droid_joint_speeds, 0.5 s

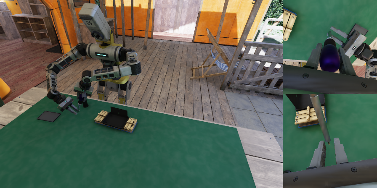R joints 58 39 -79 82 -63 51 -72, 473 -59 85, -2 78 -63, 100 3 0, 20. L joints 98 29 -100 92 -70 61 76, 471 19 229, 1 -43 -90, 31 -86 41, 35. Torso joints 417. Base. Camera 1111 638 852, -78 -23 -59, -30 95 2

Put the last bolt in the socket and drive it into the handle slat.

[0.07, 0.11, 0.01, 0.07, 0.00, 0.08, 0.05, 0.82, 0.10, 0.11, 0.03, 0.07, 0.05, 0.13, -0.01, 1.00, 0.000, 0.000, 0.000, 0.000]
